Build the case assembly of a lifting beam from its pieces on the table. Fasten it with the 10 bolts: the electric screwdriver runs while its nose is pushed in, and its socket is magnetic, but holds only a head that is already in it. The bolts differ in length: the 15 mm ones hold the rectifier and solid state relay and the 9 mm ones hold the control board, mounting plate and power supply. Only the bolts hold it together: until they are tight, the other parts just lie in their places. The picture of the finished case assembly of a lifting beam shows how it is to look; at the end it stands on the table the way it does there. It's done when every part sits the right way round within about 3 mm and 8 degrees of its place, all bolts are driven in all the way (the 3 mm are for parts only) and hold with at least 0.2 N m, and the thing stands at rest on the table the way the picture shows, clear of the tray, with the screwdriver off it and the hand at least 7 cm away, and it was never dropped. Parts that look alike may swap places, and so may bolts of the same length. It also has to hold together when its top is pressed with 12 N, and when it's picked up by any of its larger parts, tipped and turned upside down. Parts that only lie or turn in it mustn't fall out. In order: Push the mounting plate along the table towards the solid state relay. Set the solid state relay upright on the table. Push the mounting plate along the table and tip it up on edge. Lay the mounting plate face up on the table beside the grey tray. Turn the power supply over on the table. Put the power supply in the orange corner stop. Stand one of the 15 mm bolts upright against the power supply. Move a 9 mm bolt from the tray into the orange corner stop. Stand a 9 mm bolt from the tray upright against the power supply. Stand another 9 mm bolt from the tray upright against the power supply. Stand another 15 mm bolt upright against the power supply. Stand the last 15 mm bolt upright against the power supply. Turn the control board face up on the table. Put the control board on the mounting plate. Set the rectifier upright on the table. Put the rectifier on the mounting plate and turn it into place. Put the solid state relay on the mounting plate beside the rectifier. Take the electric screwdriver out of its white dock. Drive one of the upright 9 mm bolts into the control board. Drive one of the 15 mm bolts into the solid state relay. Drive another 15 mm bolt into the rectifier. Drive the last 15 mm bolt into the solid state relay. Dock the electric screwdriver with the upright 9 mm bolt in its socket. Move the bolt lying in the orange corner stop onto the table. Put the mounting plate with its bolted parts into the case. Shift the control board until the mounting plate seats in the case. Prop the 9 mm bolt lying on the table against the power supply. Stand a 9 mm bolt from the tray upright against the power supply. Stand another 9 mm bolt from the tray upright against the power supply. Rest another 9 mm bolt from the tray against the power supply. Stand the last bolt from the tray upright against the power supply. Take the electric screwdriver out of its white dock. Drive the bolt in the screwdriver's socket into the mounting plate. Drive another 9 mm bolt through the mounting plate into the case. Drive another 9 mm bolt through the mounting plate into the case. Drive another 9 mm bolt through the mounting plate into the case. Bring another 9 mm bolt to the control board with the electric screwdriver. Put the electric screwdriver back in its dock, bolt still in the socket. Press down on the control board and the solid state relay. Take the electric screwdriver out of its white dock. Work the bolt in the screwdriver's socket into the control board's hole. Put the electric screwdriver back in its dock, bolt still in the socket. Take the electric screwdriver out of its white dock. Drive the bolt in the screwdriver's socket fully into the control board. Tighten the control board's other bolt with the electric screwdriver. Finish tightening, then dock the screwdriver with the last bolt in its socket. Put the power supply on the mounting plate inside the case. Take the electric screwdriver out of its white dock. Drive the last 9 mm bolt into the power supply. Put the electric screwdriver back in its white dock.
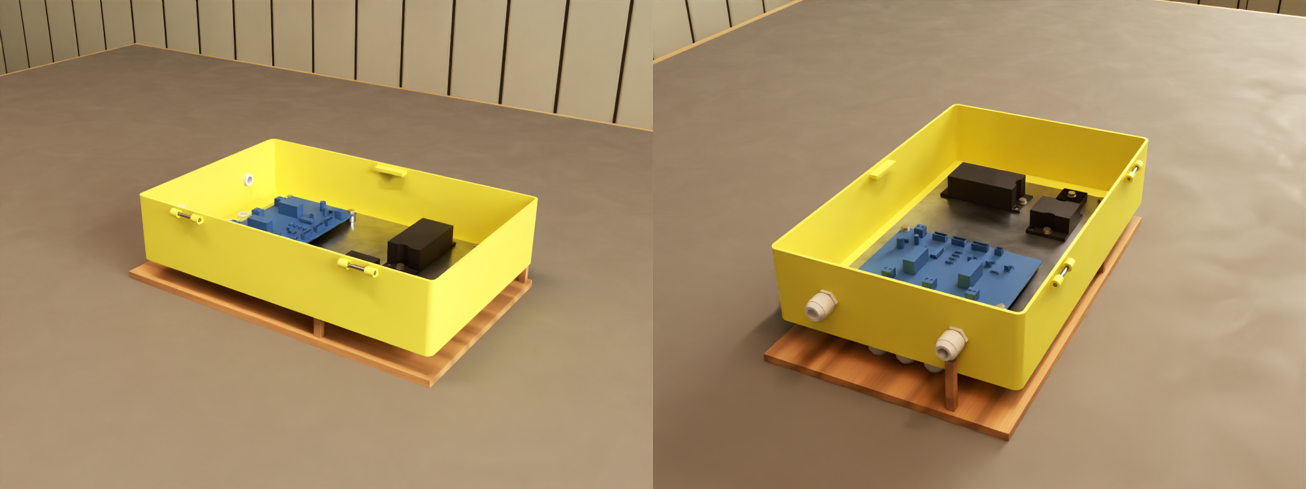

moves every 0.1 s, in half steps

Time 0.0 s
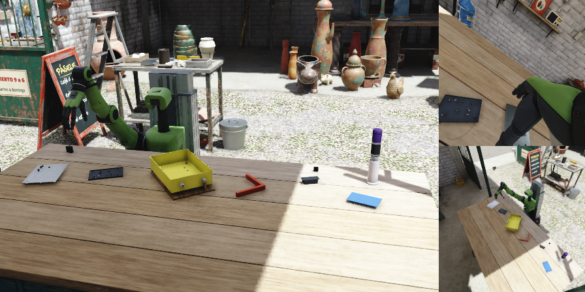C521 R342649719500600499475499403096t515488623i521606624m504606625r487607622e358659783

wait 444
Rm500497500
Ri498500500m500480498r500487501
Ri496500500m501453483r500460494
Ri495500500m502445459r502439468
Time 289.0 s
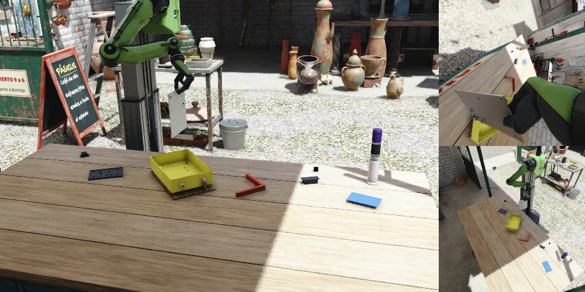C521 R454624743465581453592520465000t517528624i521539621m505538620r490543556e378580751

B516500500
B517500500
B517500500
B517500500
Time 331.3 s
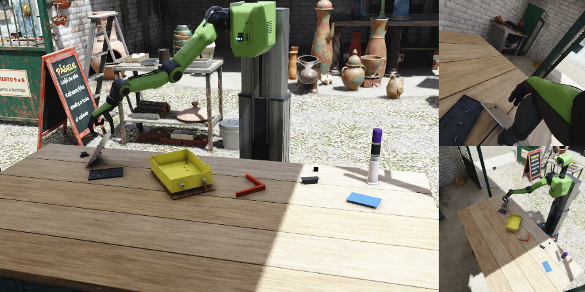C521 R364666731501599488401499487063t515501624i524579625m506579625r490541566e440611793

R547542487497486504500t499505500
R544544486494486505500t499506500
R541548489488486508500t499506500
R539550493483488510500t499506500
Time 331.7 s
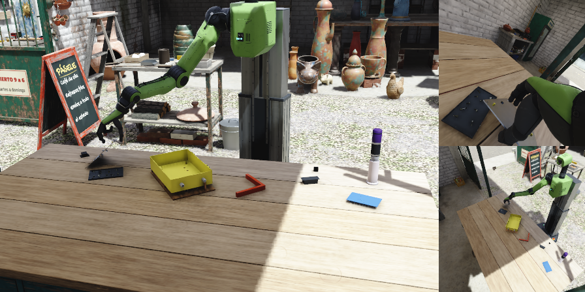C521 R374674728498599484403495477061t516503624i524579625m506579625r490541566e447619798

R535552495481488511500t498507500
R530552497478488510500
R525550497478490510500t497507500
R521550497477490508500
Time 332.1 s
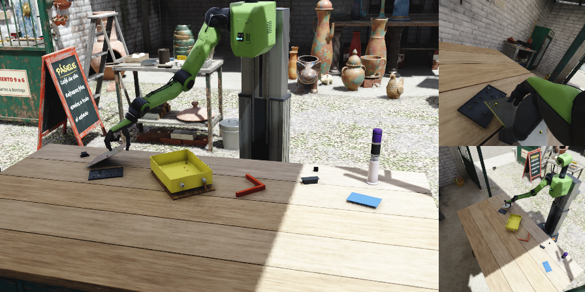C521 R380684728493595470406484471058t516506624i524579625m506579625r490541566e453625804

R517546499479492508500t498507501
R515544499481492507500
R511536499484494508500
R507532501486496507500
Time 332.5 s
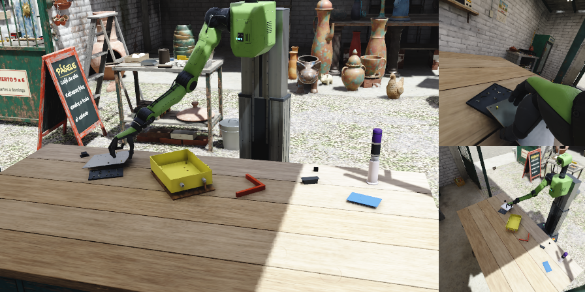C521 R383693727491590457408475469056t514508625i524579625m506579625r490541566e456627805

R504526500486496504500
R502522499488498503500t499503500
R504518500492498502500t501499500
R503514501496498502500
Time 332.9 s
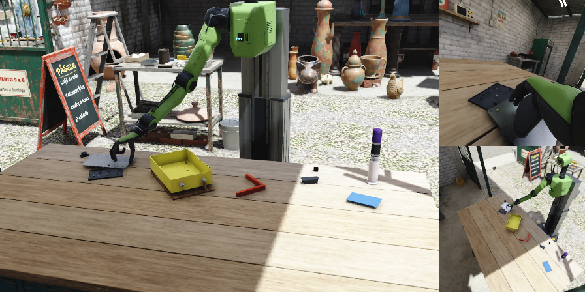C521 R384698727489586450410470469053t514512625i524579625m506579625r490541566e456626802

R501510502
R498506501500500500500t499499499
hold
hold
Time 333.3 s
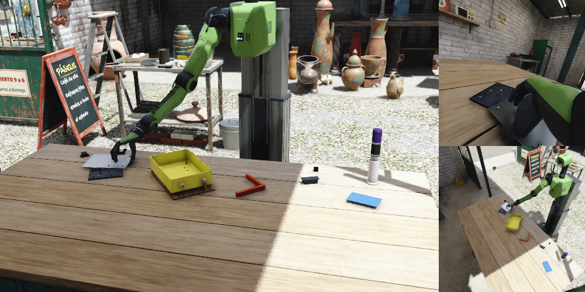C521 R384698727489585449410470469053t516511624i524579625m506579625r490541566e456626802

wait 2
R498504501
R502504499t498498501
R506506499
R509506500500498500500
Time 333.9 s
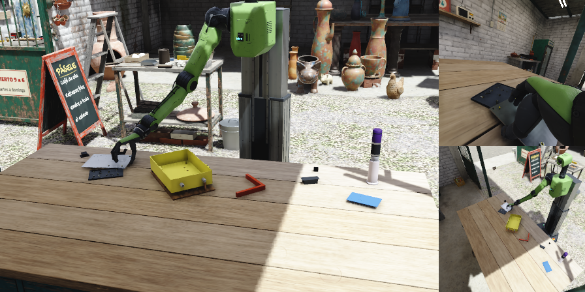C521 R385698727489585449410470469051t514514624i524579625m506579625r490541566e456626802

R513506498t500495500
R514506498499498498500
R514506498t500492500
R513506500t500492500
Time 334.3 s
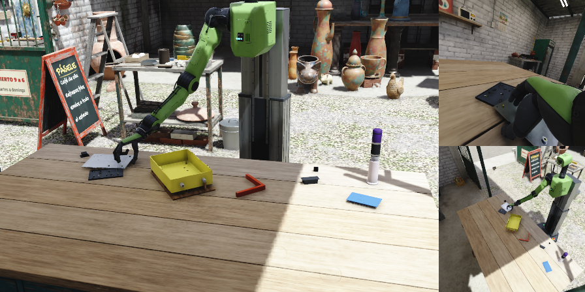C521 R388698726490585448410470468051t515513624i524579625m506579625r490541566e458627804

R515506499t500491500
R515506499501498497500
R515506499t500491500
R515506499
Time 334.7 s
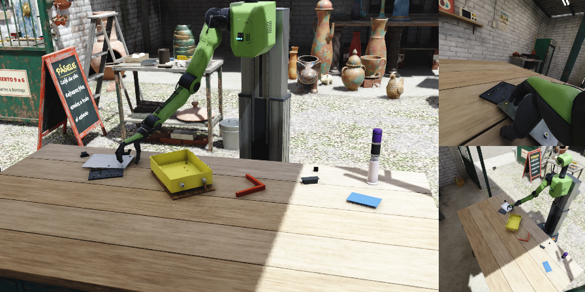C521 R391698726492585448410471467053t516511624i524579625m506579625r490541566e460629805

R515504499t499492500
R515502499499498498500
R513498498
R511490499t498495500
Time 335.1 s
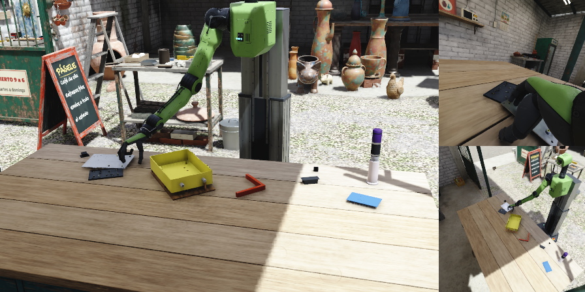C521 R394698725493585448410472466059t515505625i524579625m506579625r490541566e461630807

R506478499
R500466500t500505500
R494460501501502502500t501509500
R488458503t501510500
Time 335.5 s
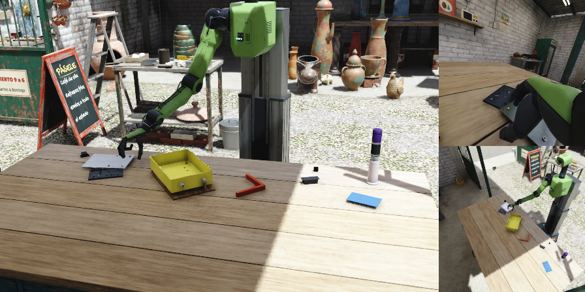C521 R393691726492585448410472467054t515510625i524579625m506579625r490541566e462631812

R486458502501502502500
R490476502
R496492500
hold
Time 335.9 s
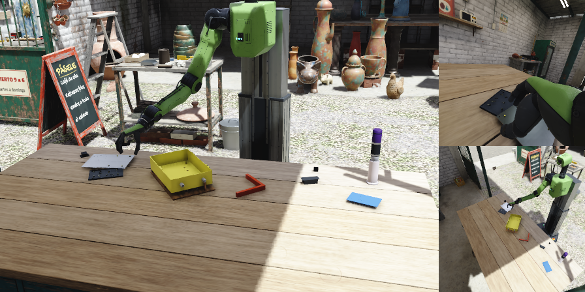C521 R391687726491585449410471468050t515514625i524579625m506579625r490541566e461630814

hold
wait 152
Rt499498500i499503501m500498499
Rt499491501i497511502m499484491
Rt500482500i495518500m499471474
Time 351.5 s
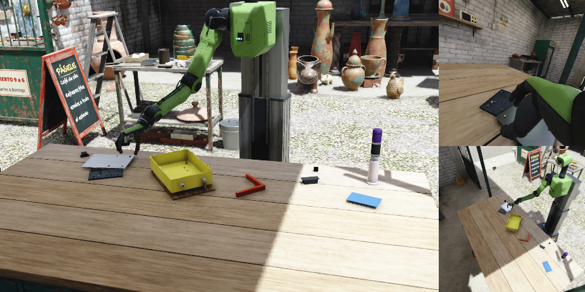C521 R391687726491585449410471468053t515511625i523584627m506574623r490541566e461630814

Rt500478499i494520498m500469459
Rt500483498i496515497m499482464
Rm501493476
Ri497503499
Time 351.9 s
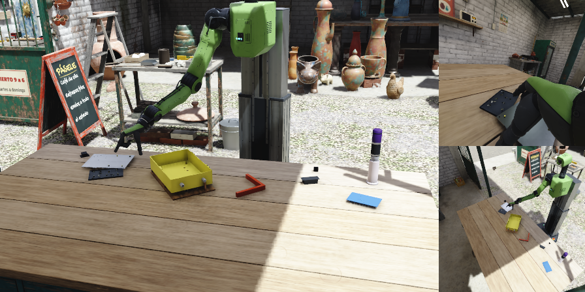C521 R391687726491585449410471468070t515489624i517604624m505544581r490541566e461630814

Rm500500495
hold
hold
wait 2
R500494500
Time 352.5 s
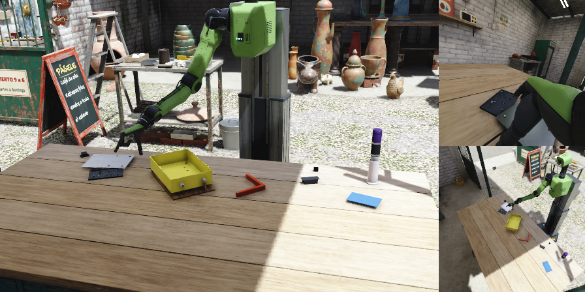C521 R391687726491585449410471468071t515488623i515604624m506543574r490541566e461630814

R500486500500500500500
R500474500500502500500
R496462497502502499500
R490446494504504500500
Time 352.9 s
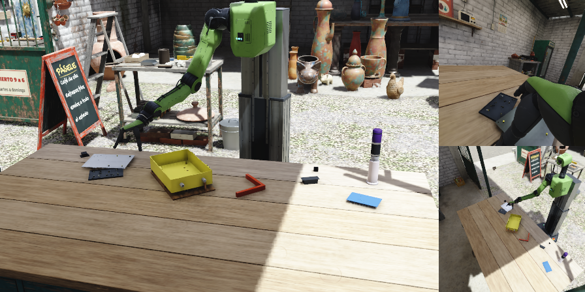C521 R391681726491586449409471468071t515488623i515604624m506543574r490541566e461630816

R484434490506506499500t500502501i500499501
R473424484512510497500t500513501i500491501
R464422480517512494500t500516501i500489501
R455422475523514493500i500486500
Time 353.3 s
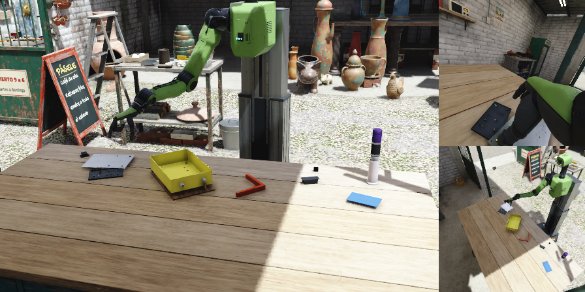C521 R385666723490590458407477473052t515502625i515594625m506543574r490541566e456628812

R450426475528514489500t500510500i500487500
R449432476529512486500t500512500i500487500
R453442480529510482500t500513500i500487500
R461448483530508479500t500510500i500495500
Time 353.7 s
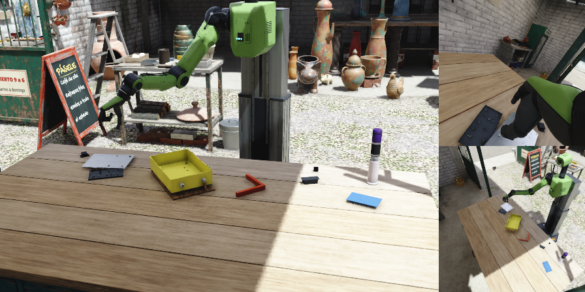C521 R375653718497598479403492477030t515515624i515577625m506543574r490541566e447618796

R468452489529504477500t500502500i500495500
R477458493526502476500t500501500
R488464497524500475500t500499500i500499500
R496472500520500477500t501511498i501489498m500500499r500500499
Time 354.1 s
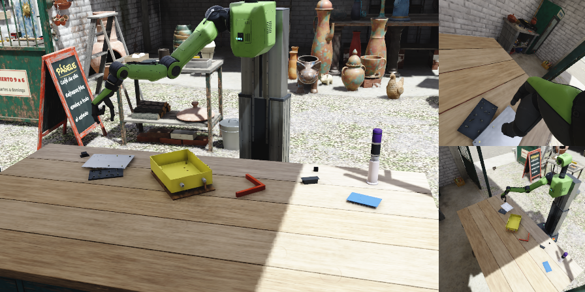C521 R372645717514599497403513479027t515517624i515575625m506543574r490541566e439603780

R501478502517498479500t502522495i502478495m500500497r500500497
R506484504514498482500t502527493i503474493
R508486503509498487500t500492502i499510502m500500502r500500502
R505492502506498490500t499483504m500500502
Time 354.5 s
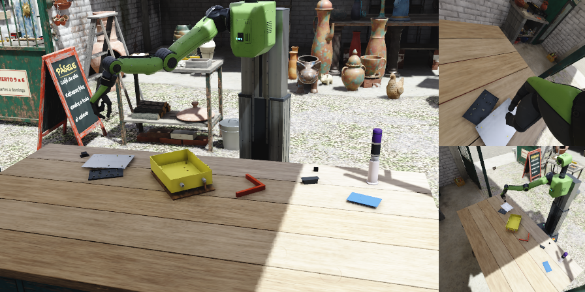C521 R373642718524597505405525479000t516538621i517556621m506543572r490540564e436592774

Ri498519504m500500502
Rm500500501
hold
hold
hold
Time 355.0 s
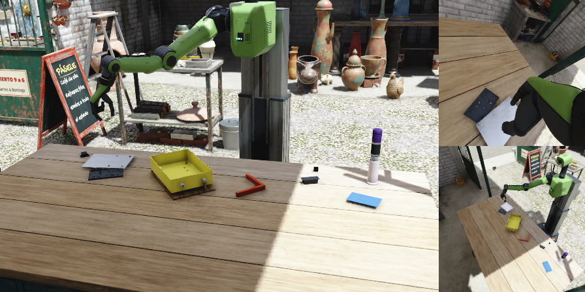C521 R373641718526596507406527479024t515519624i515574625m506543574r490541566e436590773

R500506500
R500518500e501524502
R501534502e501542502
R501548502e501556502
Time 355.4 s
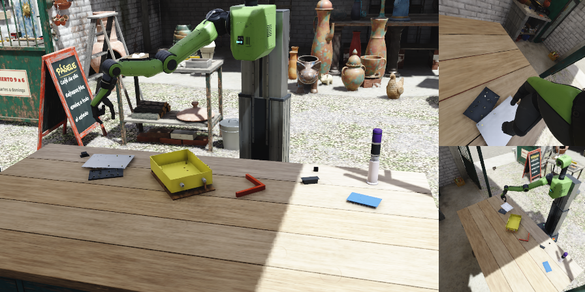C521 R373646718526596507406527479025t515519624i515574625m506543574r490541566e436595773

R499556498e500558500
R500564500e500564500
R502564499e500570500
R500558500e497568499
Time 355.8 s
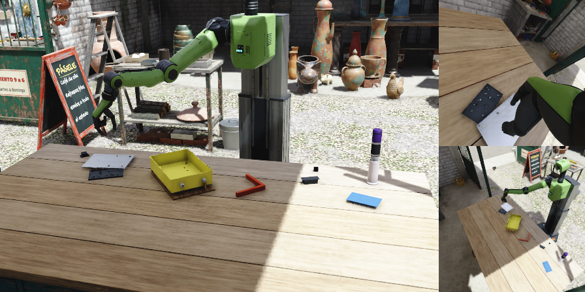C521 R374659718526596507406526479025t515519624i515574625m506543574r490541566e436606773

R499550498e496564497
R497536499e496552497
R499520498e496536497
hold
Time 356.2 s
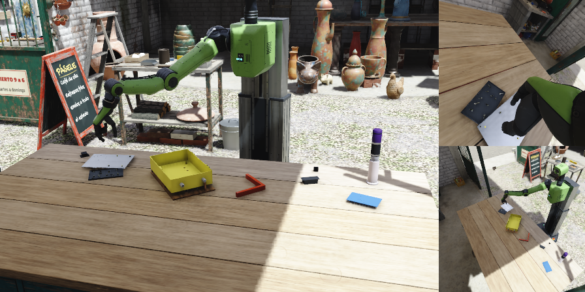C521 R373666718526596507406527479025t515519624i515574625m506543574r490541566e436615773

hold
hold
hold
hold
hold
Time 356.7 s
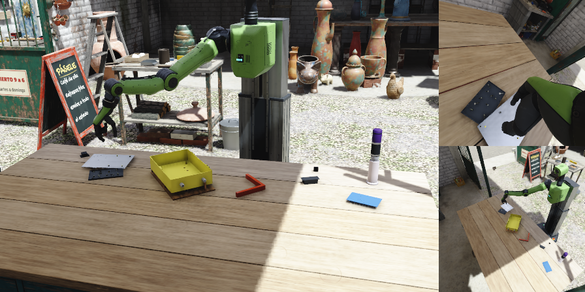C521 R373666718526596507406527479025t515519624i515574625m506543574r490541566e436616773

R500502500
R500512500e500514500
R500528500e500530500
R500544500e501546502
